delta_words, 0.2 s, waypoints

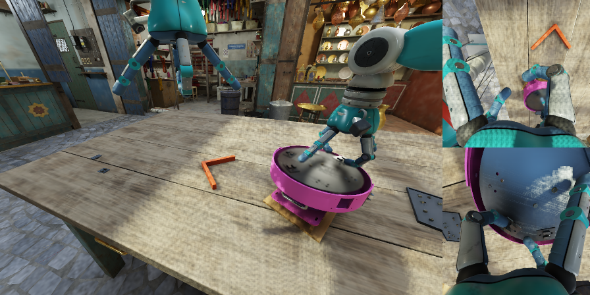R 278 192 300, 3 100 1, -19 0 98, 37, tips 0 -25 111, 96 0 108, 0 25 111, -96 0 108. L -63 42 267, 0 100 0, -32 0 95, 29, tips 0 21 111, 96 0 109, 0 -21 111, -96 0 109. Base. Head 26 28. Camera 321, 0 48 88, 100 0 0

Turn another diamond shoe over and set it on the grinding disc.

R down 2 away 1 open 1t500500499i500500500m500500500r500500500 L right 0 close 1t500499500i500500500m500500500r500500500 E500500
